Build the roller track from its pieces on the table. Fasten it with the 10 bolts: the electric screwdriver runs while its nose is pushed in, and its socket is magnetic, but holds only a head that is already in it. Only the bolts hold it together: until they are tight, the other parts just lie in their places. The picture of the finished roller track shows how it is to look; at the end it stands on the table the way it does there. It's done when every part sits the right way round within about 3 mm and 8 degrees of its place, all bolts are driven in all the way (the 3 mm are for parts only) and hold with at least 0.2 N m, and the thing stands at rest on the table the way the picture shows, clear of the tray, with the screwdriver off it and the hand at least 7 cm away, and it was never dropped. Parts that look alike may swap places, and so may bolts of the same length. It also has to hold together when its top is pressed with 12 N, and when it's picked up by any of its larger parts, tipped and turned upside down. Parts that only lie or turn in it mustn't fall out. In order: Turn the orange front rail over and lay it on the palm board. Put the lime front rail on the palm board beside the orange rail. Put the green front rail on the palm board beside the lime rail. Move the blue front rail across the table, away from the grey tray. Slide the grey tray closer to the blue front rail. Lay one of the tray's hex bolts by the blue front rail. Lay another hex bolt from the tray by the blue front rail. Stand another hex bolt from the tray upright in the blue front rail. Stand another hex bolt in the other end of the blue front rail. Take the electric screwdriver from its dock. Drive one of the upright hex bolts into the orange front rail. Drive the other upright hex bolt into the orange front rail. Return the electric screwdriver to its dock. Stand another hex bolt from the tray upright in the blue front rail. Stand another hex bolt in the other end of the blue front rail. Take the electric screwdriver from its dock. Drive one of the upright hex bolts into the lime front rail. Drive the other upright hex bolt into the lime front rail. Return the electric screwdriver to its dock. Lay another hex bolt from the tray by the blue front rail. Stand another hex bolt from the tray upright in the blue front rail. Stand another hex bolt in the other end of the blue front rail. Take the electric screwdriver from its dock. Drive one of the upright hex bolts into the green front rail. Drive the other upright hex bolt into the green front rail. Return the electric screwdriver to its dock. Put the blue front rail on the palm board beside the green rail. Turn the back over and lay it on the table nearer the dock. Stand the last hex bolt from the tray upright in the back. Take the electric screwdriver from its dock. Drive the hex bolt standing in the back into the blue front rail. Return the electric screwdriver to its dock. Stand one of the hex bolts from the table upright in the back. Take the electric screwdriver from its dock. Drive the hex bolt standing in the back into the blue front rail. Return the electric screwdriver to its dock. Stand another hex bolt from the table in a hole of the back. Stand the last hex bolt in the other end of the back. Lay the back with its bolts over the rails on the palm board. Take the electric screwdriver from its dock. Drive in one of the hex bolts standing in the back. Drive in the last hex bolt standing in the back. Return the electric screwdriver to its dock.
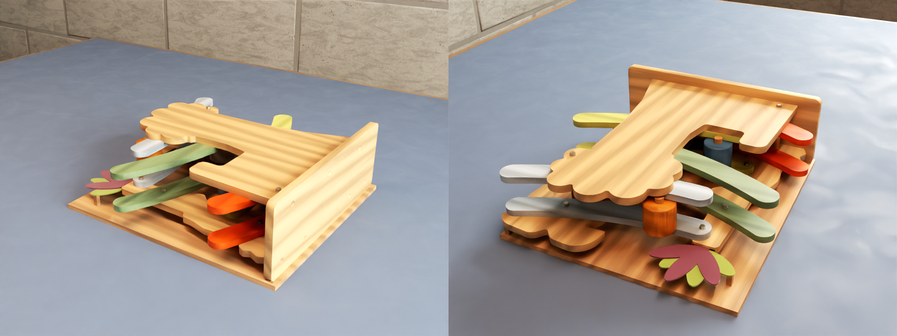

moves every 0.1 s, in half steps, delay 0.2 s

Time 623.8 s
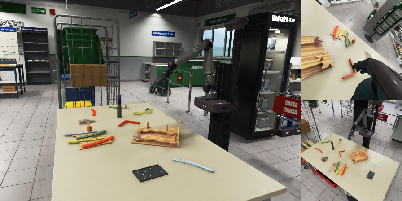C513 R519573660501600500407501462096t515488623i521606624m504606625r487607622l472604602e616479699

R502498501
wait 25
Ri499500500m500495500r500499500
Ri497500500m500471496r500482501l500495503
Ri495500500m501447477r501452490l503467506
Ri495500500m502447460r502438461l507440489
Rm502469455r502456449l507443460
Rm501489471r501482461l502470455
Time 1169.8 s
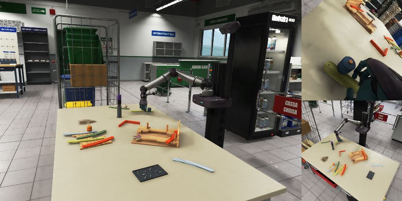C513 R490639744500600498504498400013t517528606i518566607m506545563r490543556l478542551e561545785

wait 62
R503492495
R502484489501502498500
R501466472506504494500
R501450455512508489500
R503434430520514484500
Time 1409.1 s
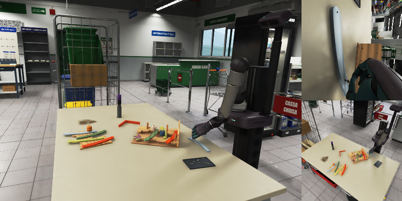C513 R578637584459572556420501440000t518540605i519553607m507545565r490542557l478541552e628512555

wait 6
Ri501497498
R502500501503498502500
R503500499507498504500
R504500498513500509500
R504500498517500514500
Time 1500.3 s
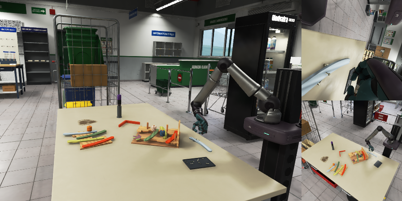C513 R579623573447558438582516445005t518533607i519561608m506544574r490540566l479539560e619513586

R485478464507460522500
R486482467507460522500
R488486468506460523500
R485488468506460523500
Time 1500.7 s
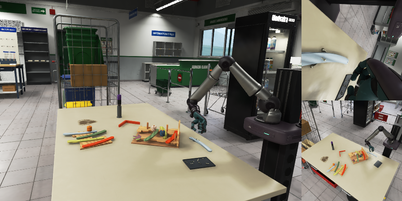C513 R576620567456555429590529467005t518533607i519561608m506544574r490540566l479539560e619511580

R485490468505460525500
R485490468503460524500
R488490468503460524500
R488490468503460524500
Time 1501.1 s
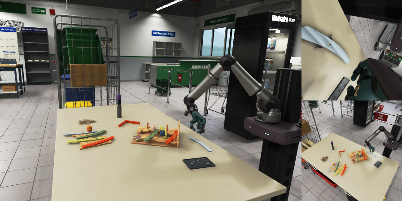C513 R574618562465553423591541487005t518533607i519561608m506544574r490540566l479539560e619510577

R489492469504462527500
R488494471504462527500
R487496472504462527500
R487496472502462526500e504494491
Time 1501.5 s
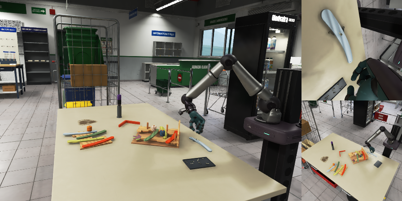C513 R572616556477551417584553509005t518533607i519561608m506544574r490540566l479539560e619509574

R490498472502462526500
R492498473503462528500
R492500473503462528500
R491500470504462527500
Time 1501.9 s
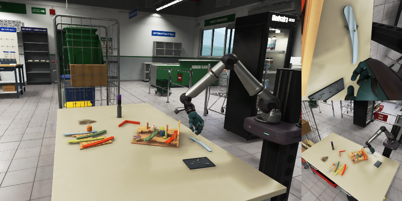C513 R570616551489549414570565528005t518533607i519561608m506544574r490540566l479539560e619507571

R491500470504462527500
R491500470504462527500
R493500471503462528500
R494502472504462527500
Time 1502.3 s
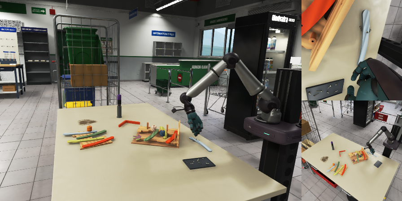C513 R569616545502551414548575545005t518533607i519561608m506544574r490540566l479539560e620506568

R494502472504462527500
R494502472504462527500
R493502474504462527500
R495504475504462527500
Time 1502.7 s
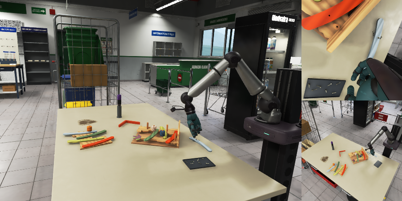C513 R568617541512553416527580554005t518533607i519561608m506544574r490540566l479539560e621505566

R497508476504464527500
R498508474504464527500
R496508473504462527500
R496506473504462527500
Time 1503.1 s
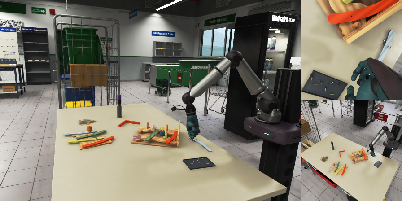C513 R567618537523559422498580560005t518533607i519561608m506544574r490540566l479539560e622503563

R496506473504462527500
R499506473506462528500
R499508473507462526500
R499510476507462526500
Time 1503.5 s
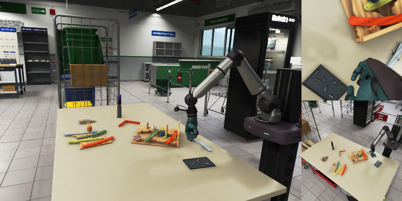C513 R566620532530565430472576558005t518533607i519561608m506544574r490540566l479539560e623502561

R499510476507462526500
R501510477507462526500
R501508477507462526500
R501508477505462525500
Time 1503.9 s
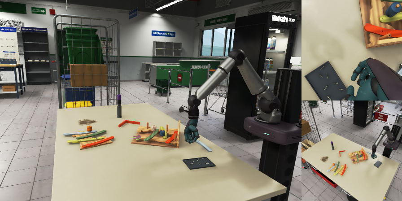C513 R566622528535572440447568552005t518533607i519561608m506544574r490540566l479539560e624501559

R501508477505462525500
R502510475507462526500
R504512476507462526500
R504514476507462526500
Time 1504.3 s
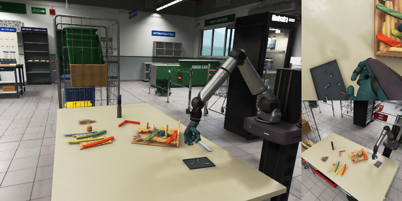C513 R566624525536579450430558541005t518533607i519561608m506544574r490540566l479539560e625501558

R504514476507462526500
R504514476507462526500
R505514474508462524500
R505514477508462524500
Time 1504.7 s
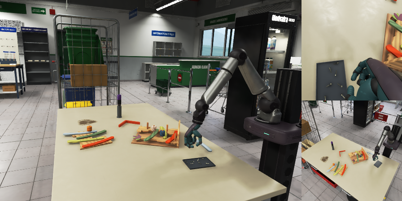C513 R566627521533587463413543523005t518533607i519561608m506544574r490540566l479539560e625501556

R507514478508462524500
R508514481508462524500
R506514480508462524500
R508516481510462525500
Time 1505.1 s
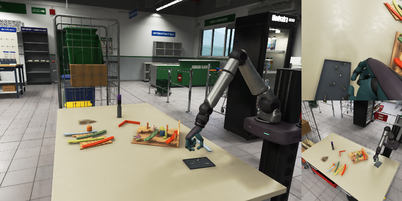C513 R567630517527593475404529504005t518533607i519561608m506544574r490540566l479539560e624501553

R507518478510460525500
R509518479510460525500
R506516480508460524500
R508516481509462523500
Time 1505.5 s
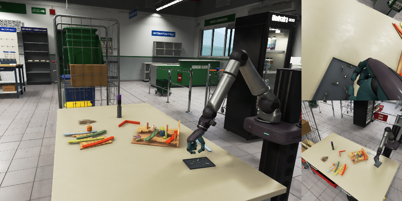C513 R567633514517597486403515482005t518533607i519561608m506544574r490540566l479539560e623503549

R507518483509462523500
R507518483509464523500e493514460
R505518484508466520500
R506514487506474516500
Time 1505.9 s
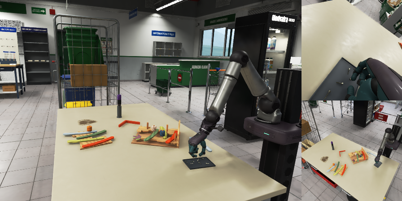C513 R567636511506600494408503460005t518533607i519561608m506544574r490540566l479539560e622505544

R505510492505482511500
R505506496503490507500
R503502499501494503500
hold
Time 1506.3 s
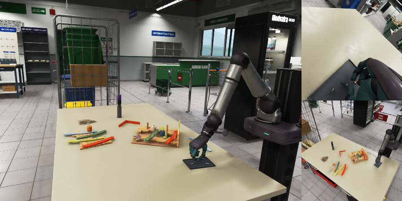C513 R568639509498600498415497447005t518533607i519561608m506544574r490540566l479539560e621506539

hold
hold
hold
hold
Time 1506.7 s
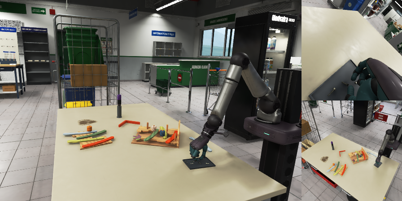C513 R568639509497600498416497445005t518533607i519561608m506544574r490540566l479539560e621506540

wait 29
R502500501
R503502499
R505504496500498500500
R507510493
R509516494500496500500
R508520496
R503520499
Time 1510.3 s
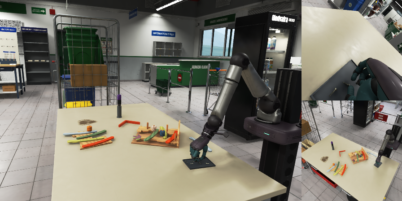C513 R569640508497600498417497445005t518533607i519561608m506544574r490540566l479539560e620507538

R500516500500498500500
R500510500
R502506501
R502506501i499500501
